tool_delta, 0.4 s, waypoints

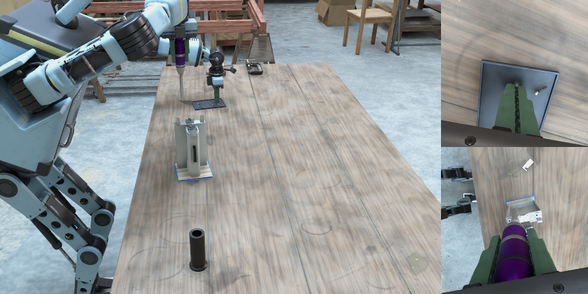R -137 440 1383, -1 100 0, 98 1 21, 32. L -26 809 1906, 0 100 0, 18 0 -98, 2. Base. Camera 831, -1 49 87, 100 1 0

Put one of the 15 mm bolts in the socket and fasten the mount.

R500500499499500500468 L487529441488506509503 B500500500
